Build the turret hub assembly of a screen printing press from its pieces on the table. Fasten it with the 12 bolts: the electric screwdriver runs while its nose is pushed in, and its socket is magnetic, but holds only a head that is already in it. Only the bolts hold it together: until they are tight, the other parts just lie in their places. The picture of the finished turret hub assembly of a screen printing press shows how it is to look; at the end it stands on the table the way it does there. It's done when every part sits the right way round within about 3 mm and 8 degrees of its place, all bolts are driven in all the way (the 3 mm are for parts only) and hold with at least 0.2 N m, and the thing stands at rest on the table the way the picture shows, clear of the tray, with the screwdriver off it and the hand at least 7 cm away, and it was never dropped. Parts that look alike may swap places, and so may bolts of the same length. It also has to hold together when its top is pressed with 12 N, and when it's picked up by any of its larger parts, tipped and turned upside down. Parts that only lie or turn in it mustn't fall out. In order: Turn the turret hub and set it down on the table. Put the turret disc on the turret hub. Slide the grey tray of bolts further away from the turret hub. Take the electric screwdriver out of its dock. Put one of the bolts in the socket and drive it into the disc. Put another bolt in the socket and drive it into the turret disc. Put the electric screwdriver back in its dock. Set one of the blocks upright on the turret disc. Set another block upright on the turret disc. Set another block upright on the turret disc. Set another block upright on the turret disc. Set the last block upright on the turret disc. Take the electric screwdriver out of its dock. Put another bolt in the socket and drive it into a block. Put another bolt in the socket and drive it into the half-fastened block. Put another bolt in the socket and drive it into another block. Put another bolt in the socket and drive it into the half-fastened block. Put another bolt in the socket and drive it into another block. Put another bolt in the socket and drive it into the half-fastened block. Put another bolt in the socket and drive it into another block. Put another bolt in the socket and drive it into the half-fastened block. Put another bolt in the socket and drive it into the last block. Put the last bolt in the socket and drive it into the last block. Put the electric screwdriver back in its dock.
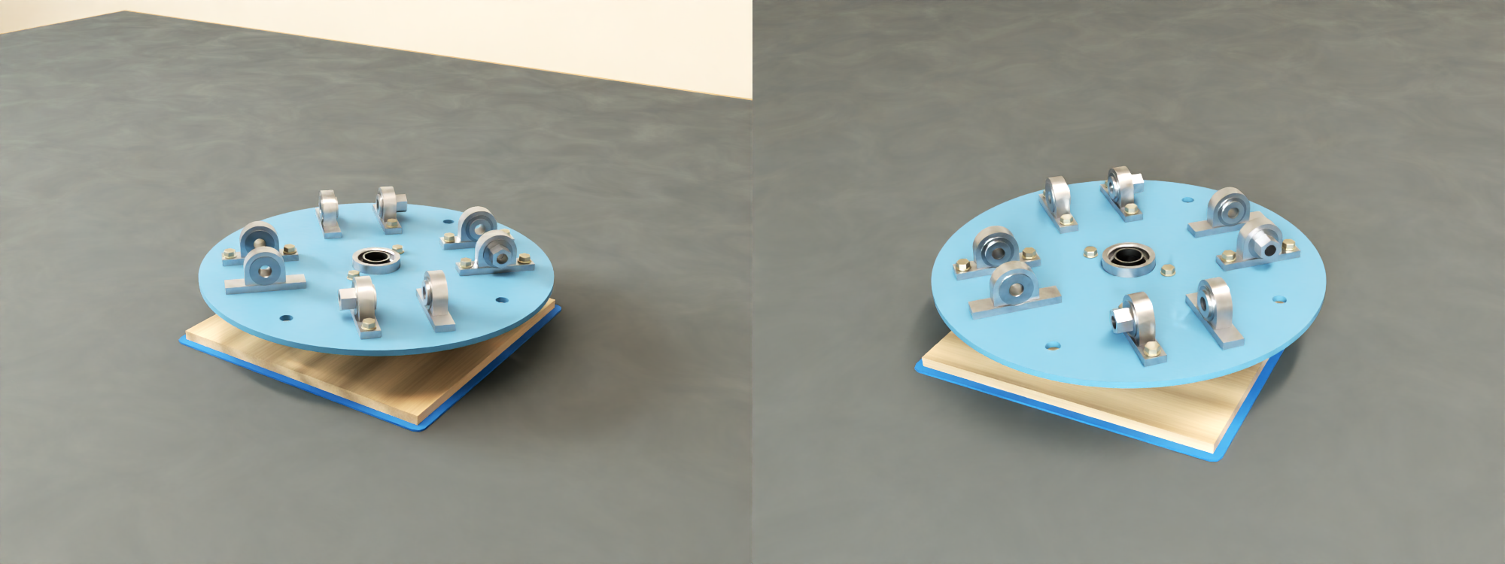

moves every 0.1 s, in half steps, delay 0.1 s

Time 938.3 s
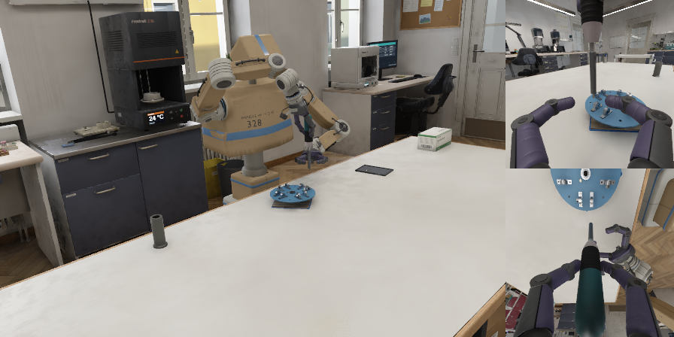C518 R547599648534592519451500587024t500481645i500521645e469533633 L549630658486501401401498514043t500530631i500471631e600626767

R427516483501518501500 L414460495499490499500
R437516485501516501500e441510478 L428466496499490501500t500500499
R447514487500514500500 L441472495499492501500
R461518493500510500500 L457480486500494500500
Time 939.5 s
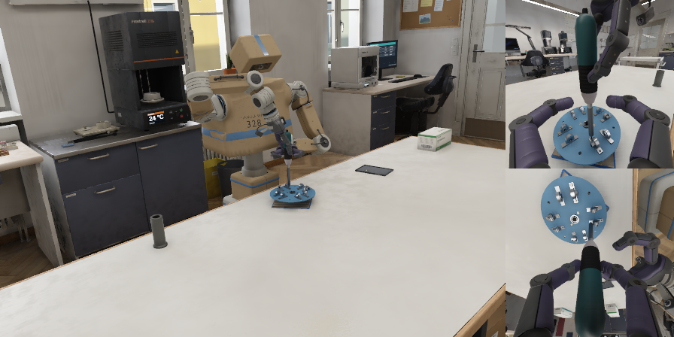C518 R528614643536592514467499594024t500481645i500521645e449542622 L527621651496501400400499504045t500531630i500470631e573638751

hold
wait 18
R503498503
R503500503499500501500
R503498503
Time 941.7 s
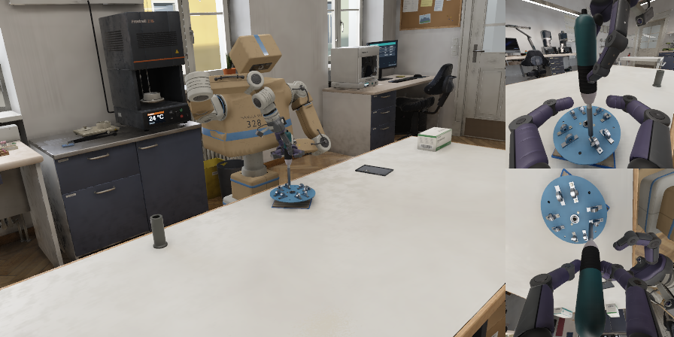C518 R528614643536592514467499594024t500481645i500521645e449542622 L527621651495501400400499505045t500531630i500470631e573638751

hold
hold
hold
hold
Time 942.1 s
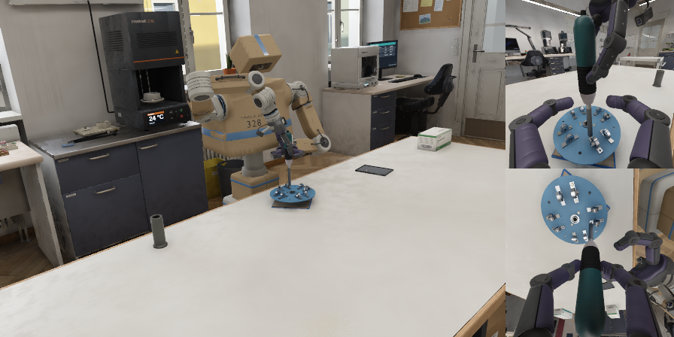C518 R528614643535593514467499594024t500481645i500521645e450542622 L527621651495501400400499505045t500531630i500470631e573638751

hold
hold
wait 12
R498496504
R497502506
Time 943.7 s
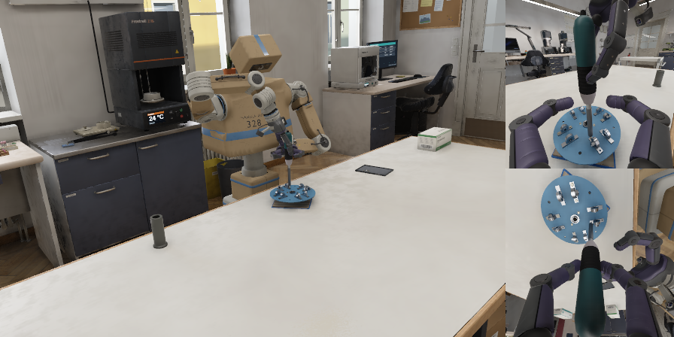C518 R528614643535593514467499594024t500481645i500521645e450542622 L527621651495501400400499505045t500531630i500470631e573638751

R496506504
hold
hold
hold
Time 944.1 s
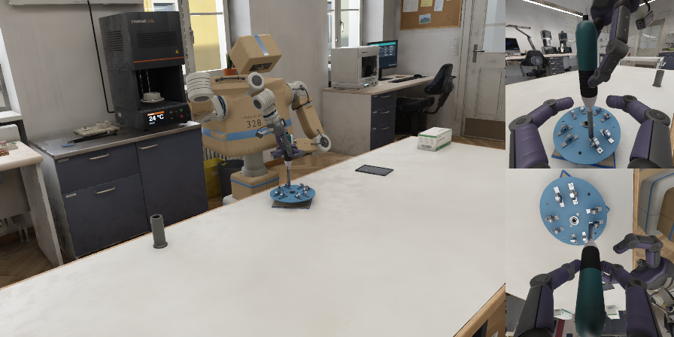C518 R528615643536592513467499594024t500481645i500521645e450543622 L527621651495501400400499505045t500531630i500470631e573638751

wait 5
L499498496
L498498480
L498496472
L498496469
L500496473e501486475
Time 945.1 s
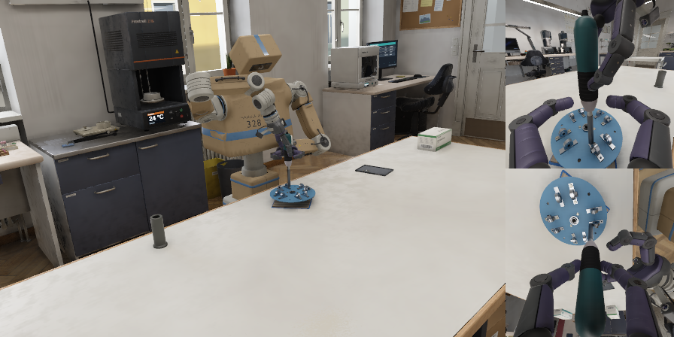C518 R528615643536593513467499594024t500481645i500521645e450543622 L527621647496501400400499504045t500531630i500470631e573637748

L501496480
L500496489
hold
hold
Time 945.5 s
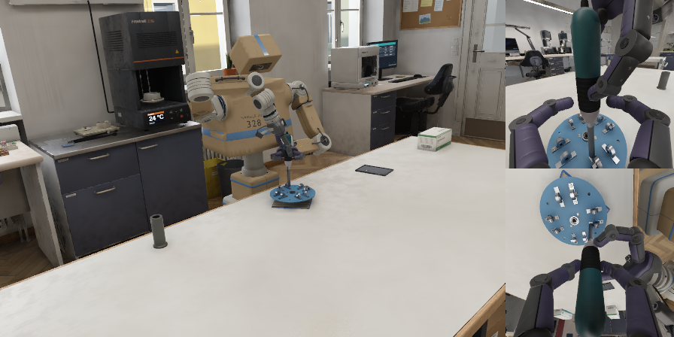C518 R528615643536593513467499594024t500481645i500521645e450543622 L527621641496501400400499504045t500531630i500470631e573635744

Lt500493500i500505500
hold
Li500505500
Lt500497500i500505500
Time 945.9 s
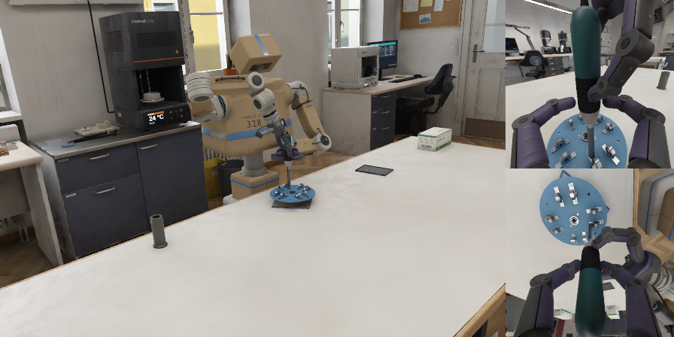C518 R528615643536593513467499594024t500481645i500521645e450543622 L527621641495501400400499505035t500525630i500474631e573635744

Li500505500
Lt500498500i500505500
Lt500498500i500501500
Lt500499499i500505498
Lt500493495i500515492
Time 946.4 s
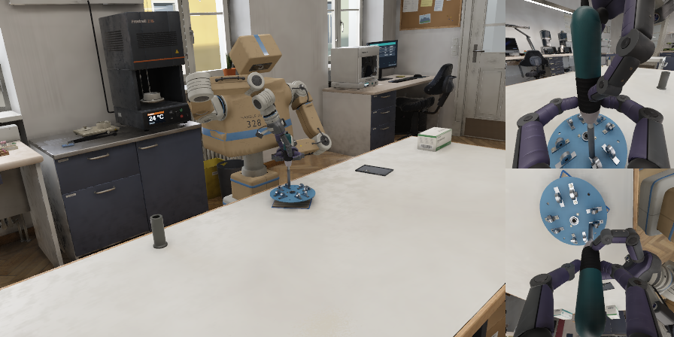C518 R528615643535593514467499594024t500481645i500521645e449543622 L527621641495501400400499505028t500522630i500478631e573635744

Lt500486492i500524486
R500496503 Lt500485491i500526484
Lt500484492i500526485
Lt500484492
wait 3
Lt500484491i500526484
hold
hold
R500498503 L498500504
R500502503 L498502504
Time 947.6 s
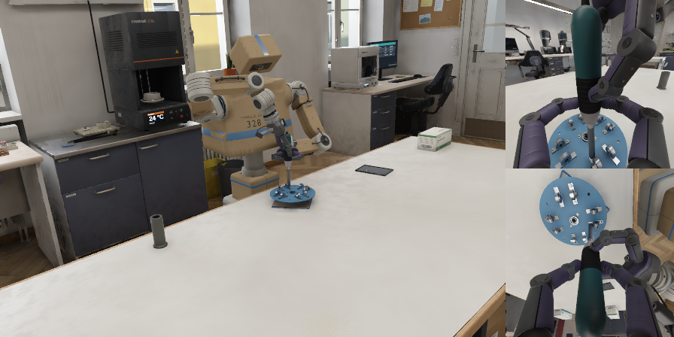C518 R528615643536592514467499594024t500481645i500521646e449543622 L527621641495501400400499505024t500521629i500480630e573635744

R500502503 L498502504
R500502503 L498502504
hold
Rt500527487
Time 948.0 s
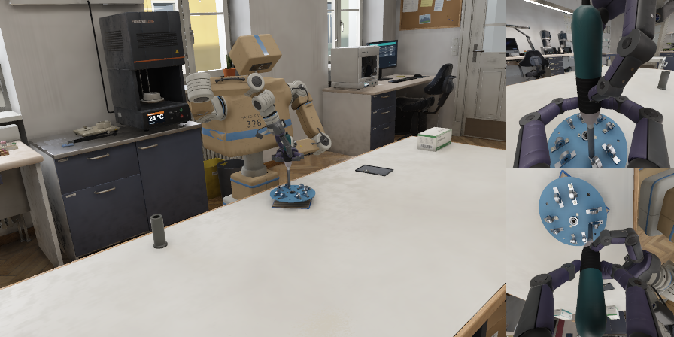C518 R528616643536592513467499594024t500481645i500521645e449543622 L527622641495501400400499505024t500521629i500480630e573635744

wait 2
Re507514493 Le474522524
R501500501 L498500504
L500502506
R501500501
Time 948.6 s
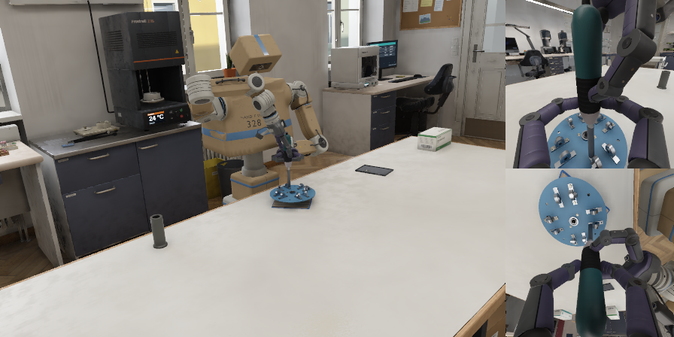C518 R528617643536592514467499594024t500481645i500521645e450545621 L527622641495501400400499505024t500521629i500480630e569638748

L500502503
R500500503 L498502504
L498502504
hold
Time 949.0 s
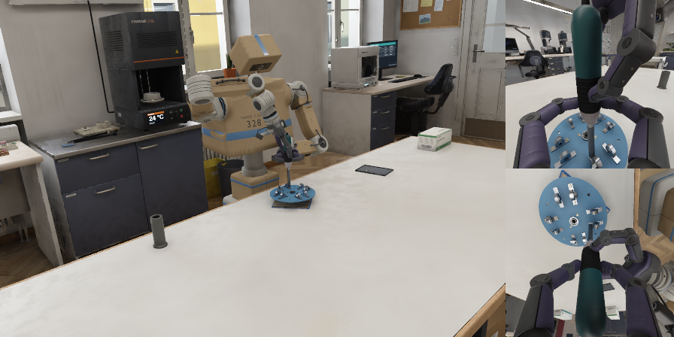C518 R528617643536592513467499594024t500481645i500521645e450545621 L527622641495501400400499505024t500521629i500480630e569638748

hold
R501500501 L498504504
hold
L498502504
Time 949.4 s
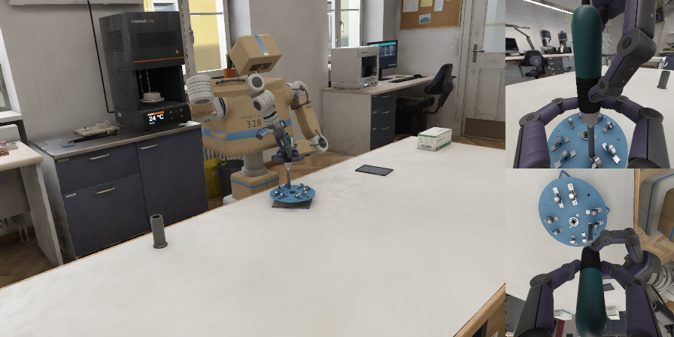C518 R528617643536593513467499594024t500481645i500521645e450545621 L527623641495501400400499505024t500521629i500480630e569638748

R500500503
hold
L498502504
hold
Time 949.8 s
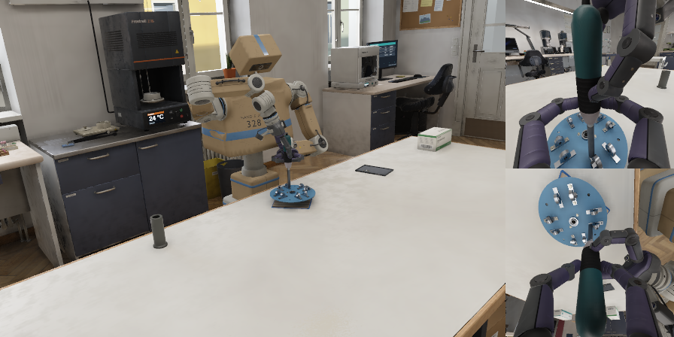C518 R528617643536592513467499594024t500481645i500521645e450545621 L527623641495501400400499505024t500521629i500480630e569638748

hold
hold
R500500503 L498502504
hold
